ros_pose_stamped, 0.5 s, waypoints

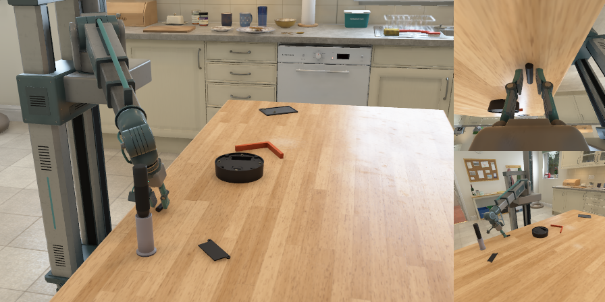R 433 -459 28, 2 39 -92, -100 5 0, 24. Base. Camera 954 -1681 674, -24 90 -36, 97 25 -2
pose: {position: {x: 0.4329, y: -0.4592, z: 0.0280}, orientation: {x: -0.676, y: 0.710, z: 0.136, w: 0.145}}
gripper: {position: 0.0244}
base: {forward: 0.0000, left: 0.0000, turn_left: 0.000}

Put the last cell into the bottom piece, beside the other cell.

pose: {position: {x: 0.4337, y: -0.4591, z: 0.0207}, orientation: {x: -0.676, y: 0.710, z: 0.136, w: 0.145}}
